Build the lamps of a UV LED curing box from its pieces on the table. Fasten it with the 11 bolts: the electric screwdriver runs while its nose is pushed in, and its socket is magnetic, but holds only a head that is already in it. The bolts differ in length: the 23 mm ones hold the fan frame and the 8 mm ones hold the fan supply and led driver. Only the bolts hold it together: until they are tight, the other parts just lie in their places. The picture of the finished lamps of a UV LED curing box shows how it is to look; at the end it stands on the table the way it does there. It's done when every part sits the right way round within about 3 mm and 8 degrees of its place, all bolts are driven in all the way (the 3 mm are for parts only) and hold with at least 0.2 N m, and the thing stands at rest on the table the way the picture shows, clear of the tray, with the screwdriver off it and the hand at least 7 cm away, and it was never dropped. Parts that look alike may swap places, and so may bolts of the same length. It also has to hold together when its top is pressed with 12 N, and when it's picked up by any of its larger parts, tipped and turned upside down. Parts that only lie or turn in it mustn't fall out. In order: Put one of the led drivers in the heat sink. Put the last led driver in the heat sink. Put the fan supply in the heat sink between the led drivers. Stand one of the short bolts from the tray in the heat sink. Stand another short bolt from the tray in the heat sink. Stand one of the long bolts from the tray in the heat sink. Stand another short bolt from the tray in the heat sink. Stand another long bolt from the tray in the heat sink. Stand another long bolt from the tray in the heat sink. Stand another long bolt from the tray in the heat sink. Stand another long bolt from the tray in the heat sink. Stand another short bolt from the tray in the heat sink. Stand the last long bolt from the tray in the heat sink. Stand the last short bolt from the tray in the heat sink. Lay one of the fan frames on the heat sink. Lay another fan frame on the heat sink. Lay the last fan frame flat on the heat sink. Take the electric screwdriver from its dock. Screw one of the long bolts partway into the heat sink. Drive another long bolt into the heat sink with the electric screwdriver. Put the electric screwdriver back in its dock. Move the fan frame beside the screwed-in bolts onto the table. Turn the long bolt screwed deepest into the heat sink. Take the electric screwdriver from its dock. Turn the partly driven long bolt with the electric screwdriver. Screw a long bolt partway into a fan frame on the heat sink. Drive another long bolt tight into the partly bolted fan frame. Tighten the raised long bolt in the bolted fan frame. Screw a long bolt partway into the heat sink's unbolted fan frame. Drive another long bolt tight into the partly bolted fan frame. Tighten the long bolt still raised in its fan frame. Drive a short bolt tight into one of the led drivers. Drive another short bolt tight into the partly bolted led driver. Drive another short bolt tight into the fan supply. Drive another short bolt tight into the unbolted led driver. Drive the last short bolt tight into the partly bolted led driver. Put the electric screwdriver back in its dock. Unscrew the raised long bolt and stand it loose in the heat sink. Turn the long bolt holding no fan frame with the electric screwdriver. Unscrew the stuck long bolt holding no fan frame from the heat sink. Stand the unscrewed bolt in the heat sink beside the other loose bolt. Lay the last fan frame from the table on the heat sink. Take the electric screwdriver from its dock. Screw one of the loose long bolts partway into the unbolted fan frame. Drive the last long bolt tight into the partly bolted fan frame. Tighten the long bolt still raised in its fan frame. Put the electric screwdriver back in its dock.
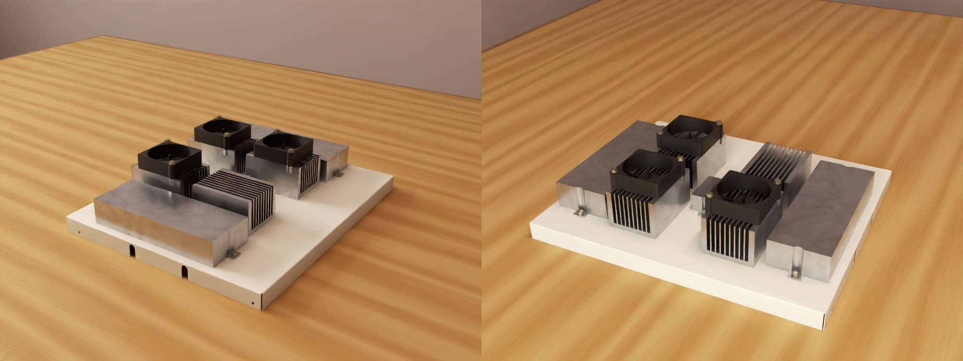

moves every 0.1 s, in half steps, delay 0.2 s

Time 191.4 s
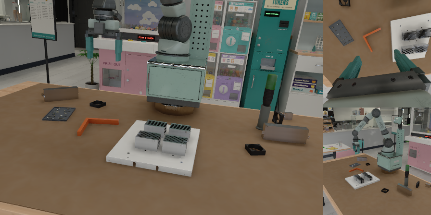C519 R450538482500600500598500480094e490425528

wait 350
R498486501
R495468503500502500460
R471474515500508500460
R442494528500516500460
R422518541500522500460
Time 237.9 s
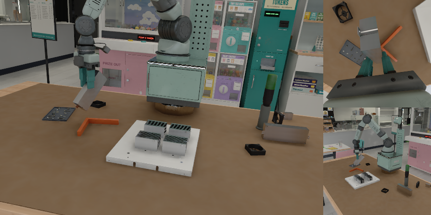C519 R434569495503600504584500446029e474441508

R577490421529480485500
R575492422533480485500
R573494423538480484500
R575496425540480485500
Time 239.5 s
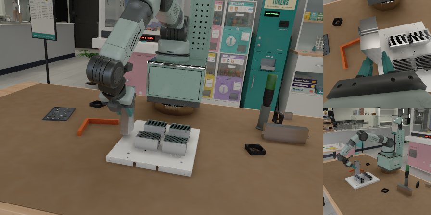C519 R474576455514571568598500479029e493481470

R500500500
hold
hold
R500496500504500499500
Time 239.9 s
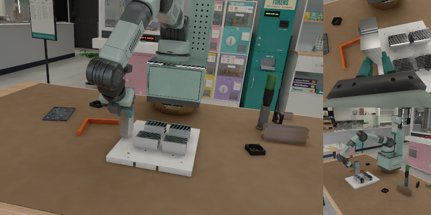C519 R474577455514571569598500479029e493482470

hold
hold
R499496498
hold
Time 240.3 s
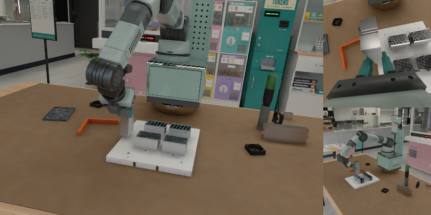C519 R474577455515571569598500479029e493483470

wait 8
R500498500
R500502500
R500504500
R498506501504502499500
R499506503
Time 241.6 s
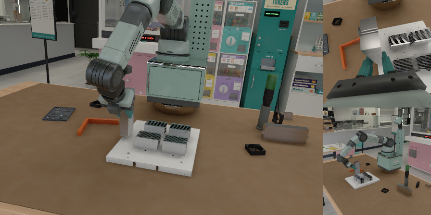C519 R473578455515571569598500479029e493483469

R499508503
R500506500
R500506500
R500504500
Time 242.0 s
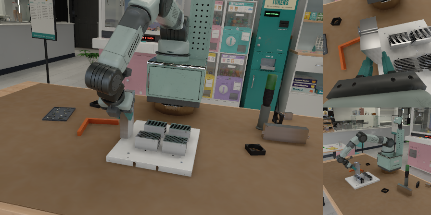C519 R473580455515570570598500479029e492485469

R500496500
hold
hold
hold
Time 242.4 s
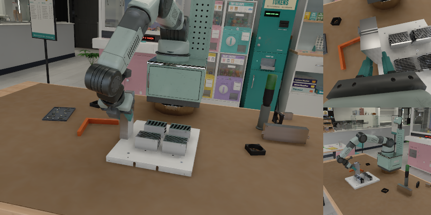C519 R473580455515570570598500479029e492485469

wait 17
R500500500500500500540
R501500502500500500540
R500500500500500500540
R500500500500500500533
hold
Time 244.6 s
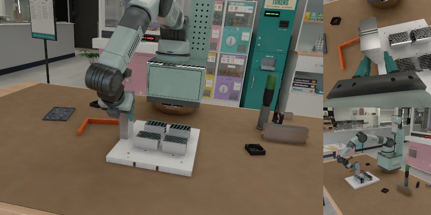C519 R473580455515570570598500479055e492485469

hold
R500494500
R500478500
R500454500500494500500
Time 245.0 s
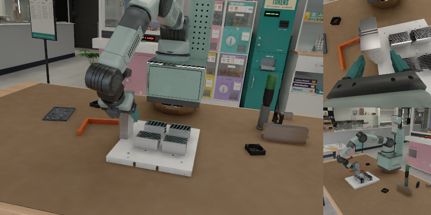C519 R473580455515570569598500479073e492485469

R502430503500480500500
R505418507500462500505
R502418511500442500500
R501430512500428500500
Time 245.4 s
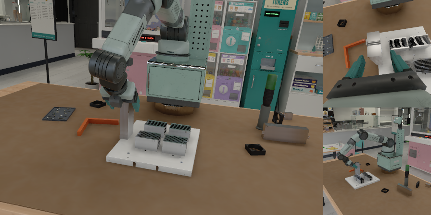C519 R474567456505570571600500492073e497474472

R501442512500420500500
R501454512500418500497
R501464509501420502500
R503468505501420502500
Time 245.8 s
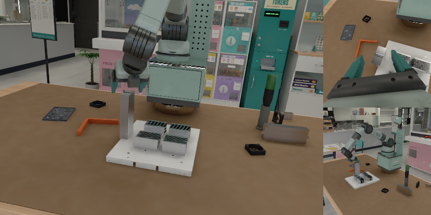C519 R474555459469571563590500544078e510458479

R507474503500420500500
R508480504500422500500
R509488506500420500500
R509500503500432500500
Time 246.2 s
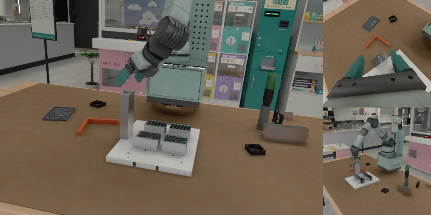C519 R474549460439571537552500585075e519445490

R506518501500460500500
R503528501500484500500
R500520500
R500506500
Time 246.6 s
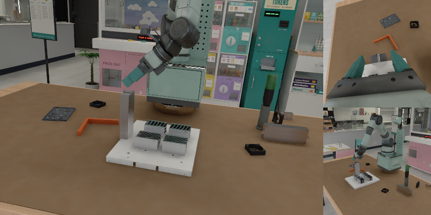C519 R476552460431571515521500598075e523441494

hold
hold
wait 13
R500508500
R502522499
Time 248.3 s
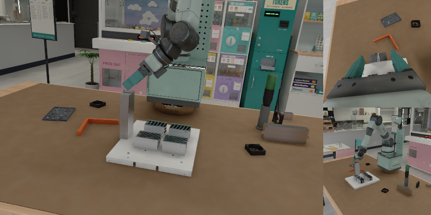C519 R476553460431571515521500598075e524442494

R501536497
R499546498
R498550501
R500548500
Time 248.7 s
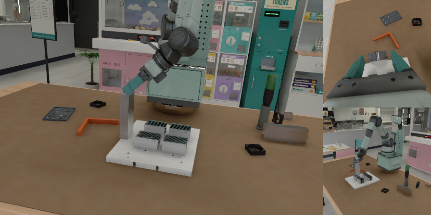C519 R476559460431570515521500598075e525446489

R499548498
R499546498
R500546500
R503546501
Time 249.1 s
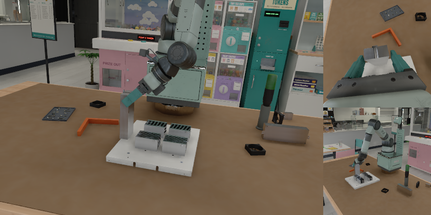C519 R475569460431570515521500598075e526454483

R501544502
R501540502
R500528500
R500514500
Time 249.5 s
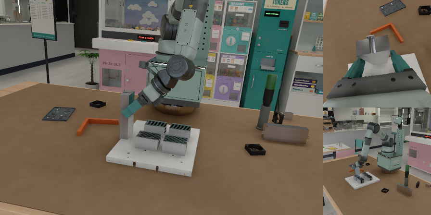C519 R476578460431570515521500598075e528461478

hold
hold
R500500500500500500460
R500500500500500500460
R500500500500500500460
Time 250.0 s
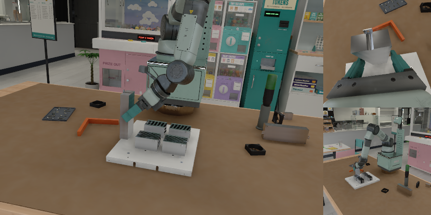C519 R476580460431570515521500598075e528462478

R500500500500500500460
R500500500500500500490
R500500500500500500490
R500500500500500500490
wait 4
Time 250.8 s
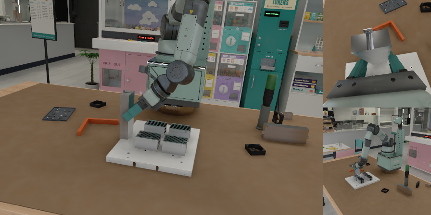C519 R476580460431570515521500598060e528462477

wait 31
R500492500
R501474502
R504450499498502497500
R513424494496504491500
R526418485495510479500
R544430475491518465500
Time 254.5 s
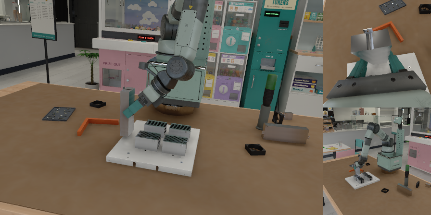C519 R476574460433573515522501598060e525454483

R561448465486526454500
R572470460482528452500
R584486457479530451500
R597500453476534454500
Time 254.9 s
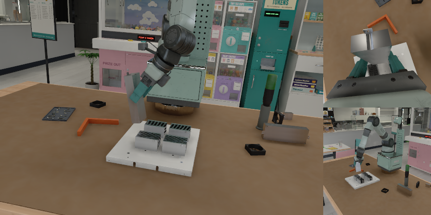C519 R486562455457589516536500593060e512442493

R604510451476538458500
R610518449475540464500
R610526456477540470500
R609534464478538474500
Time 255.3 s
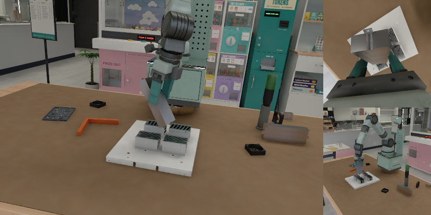C519 R506563446490599507558500582060e507442493

R609542469475536474500
R606546474470536474500
R603550478466534475500
R604554482460532474500
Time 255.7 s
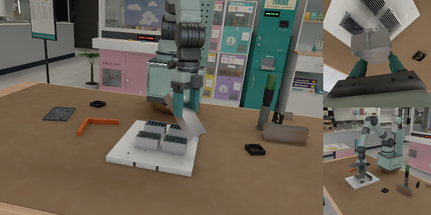C519 R528571438509599489577500564060e512446489

R599558486456532472500
R589558488453530474500
R576556491456526479500e556584447
R560556495462520483500
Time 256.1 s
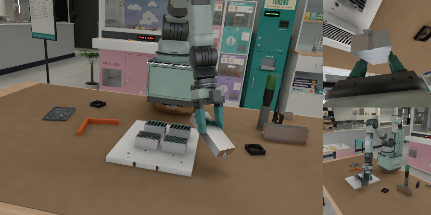C519 R548583435520588458590500544060e523456481

R541552496470514489500
R524544500481508494500
R513532501491504497500
R503514501
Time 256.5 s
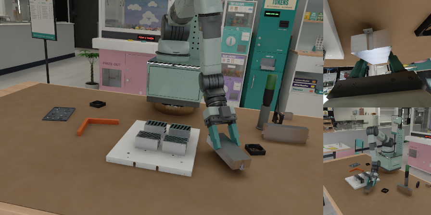C519 R559595433521573435595500531060e531474472

hold
hold
R500496500497500499500
hold
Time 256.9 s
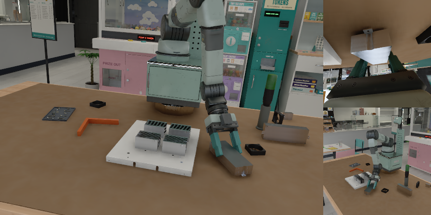C519 R560598433521572434595500530060e532476471

hold
R500496500499500498500
hold
hold
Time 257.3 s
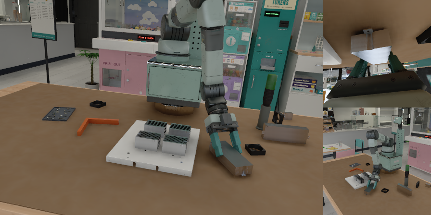C519 R560599433521571433595500531060e532476471

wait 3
R501500502
R501504502
R501506502
R500504500
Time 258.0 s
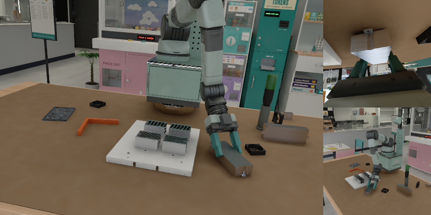C519 R560599433521571433595500530060e532477471

R500506500
R500496500
hold
hold
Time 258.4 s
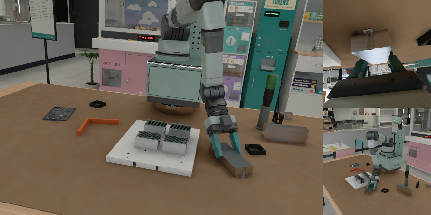C519 R560600433521571433595500531060e532478471

hold
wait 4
R500500500500500500516
hold
hold
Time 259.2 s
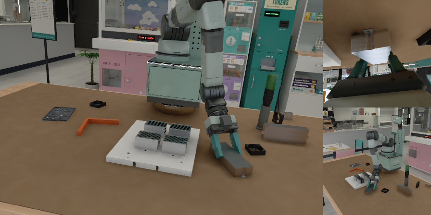C519 R560600433521571433595500530063e532478471

hold
hold
R499504503515500504500
R497508507535500512500
R497506507547500516500
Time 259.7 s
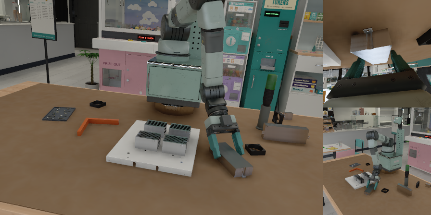C519 R560600434521574435595500530076e532477471

R498506511552500516500
R496504512553500517500
R497502514553500517500
R499500513555500516500
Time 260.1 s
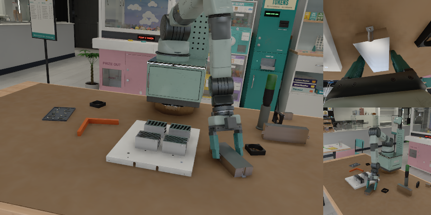C519 R559602435511593465595500531076e540469477

R498500511552500516500
R498498508538500513500
R497500507519500506500
hold
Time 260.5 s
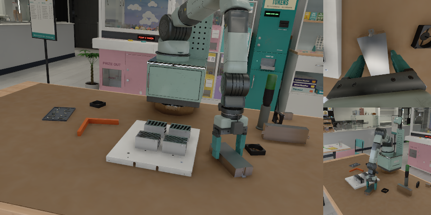C519 R559601437501600498595500531076e553472480

hold
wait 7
R500500500500500500460
R500500500500500500460
R500500500500500500460
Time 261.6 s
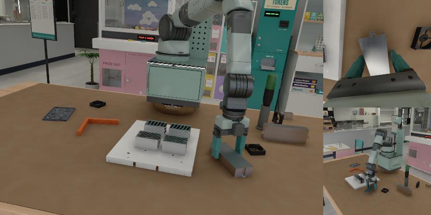C519 R559601438501600500595499531076e553473480

R500500500500500500460
R502500499500500500490
R502500499500500500490
R502500499500500500490
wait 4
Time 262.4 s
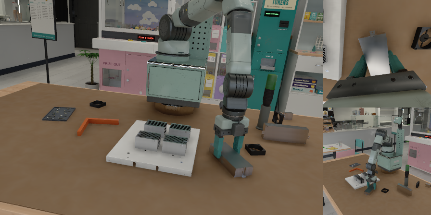C519 R559601438500600500595500531059e553473480

hold
hold
hold
hold
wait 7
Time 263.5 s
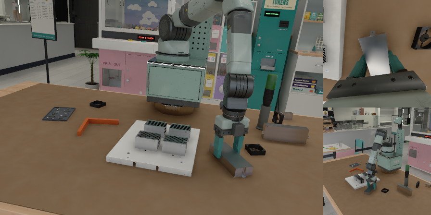C519 R559601438500600500595500530059e553473480

R502492499
R502474499
R493452493500496500500
R474430484498486501500
R450426473497474499500
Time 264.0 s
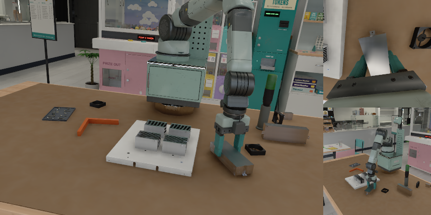C519 R558597438500600501595500532059e553470482

R426434463499460498500
R409452463500452500500
R402462463500450500500
R401470468500450500500
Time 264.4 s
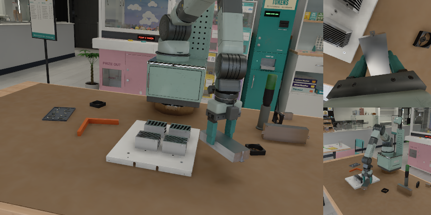C519 R544585431500600500583500555059e540462481

R395476467497448499500
R394482473497446499500
R396490479500448500500
R391498485500448500500
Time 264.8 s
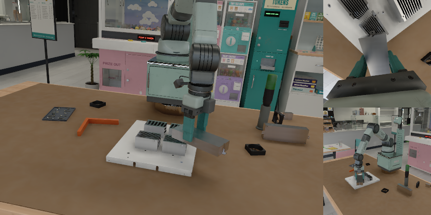C519 R524581425500600500557500582059e523460478

R392508491499448498500
R402518494497454499500
R426532497497466499500
R457540500500478500500
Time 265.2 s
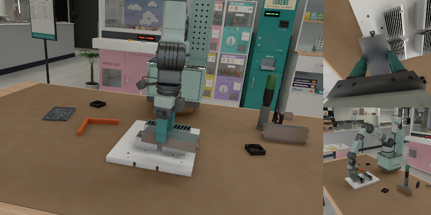C519 R501583423500600500524500597059e505463477

R479538502
R497530502
R501518502
R503506501
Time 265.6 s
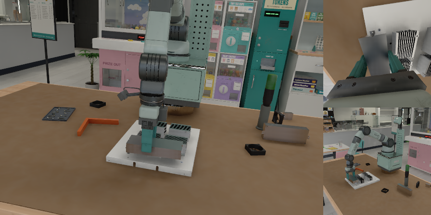C519 R495591423499600500514500599059e500469474

R500500500
R501502502
R501502502
R501500502
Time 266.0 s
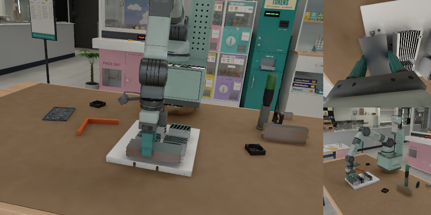C519 R495593423499600500514500599059e500470473

R500498500501498497500
hold
hold
hold
